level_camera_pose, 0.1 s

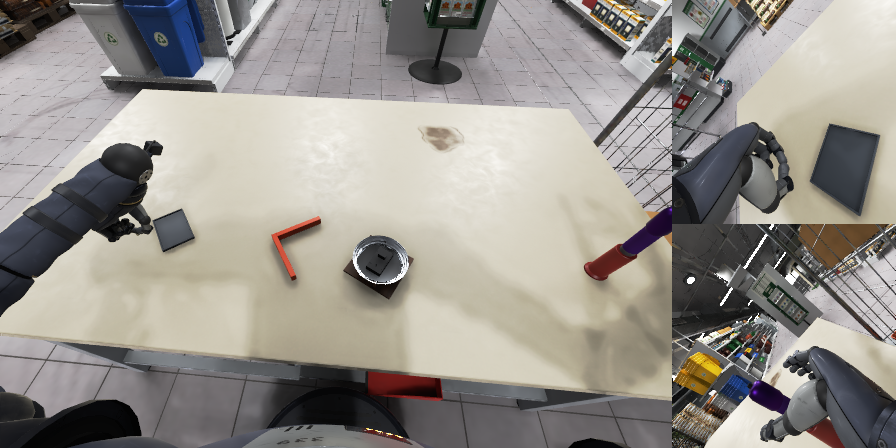R 643 414 294, -83 0 55, 55 -1 83, 87, tips 15 -4 125, 21 98 125, 4 98 126, -12 99 121, -27 95 107. L -447 530 370, 8 99 -12, 100 -8 -2, 0, tips 18 -40 106, 19 -53 107, 6 -44 64, -10 -42 57, -21 -41 52. Base. Camera 1359, 0 80 61, 100 0 0
R661603323417500555555499583087t500500500i500500500m500500500r500500500l500500500 L388632343508599488600492498000t500500500i500500500m500500500r500500500l500500500 B500500500

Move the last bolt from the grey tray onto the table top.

R661604324417500555555499583087l499503498 L396637339509599486599493512000t500498499i501503498m500500501l501501501
